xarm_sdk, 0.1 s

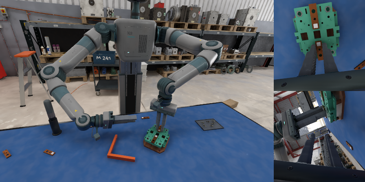R 535 -115 108, 0 100 -9, -50 -8 -86, 24. L 590 26 59, 1 -1 -100, -69 -72 0, 16. Base. Camera 1069 -254 551, -86 24 -44, 25 97 4
right.set_servo_cartesian([535.0, -115.0, 107.7, -95.9, 29.9, -2.7])
right.set_gripper_position(160)
left.set_servo_cartesian([590.3, 25.6, 59.2, -180.0, -0.5, -43.8])
left.set_gripper_position(108)
base.move(0.0, 0.0, 0.0)

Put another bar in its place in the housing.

right.set_servo_cartesian([535.0, -115.1, 107.6, -95.9, 29.9, -2.7])
left.set_servo_cartesian([588.3, 25.8, 59.2, -180.0, -0.5, -43.8])
left.set_gripper_position(62)
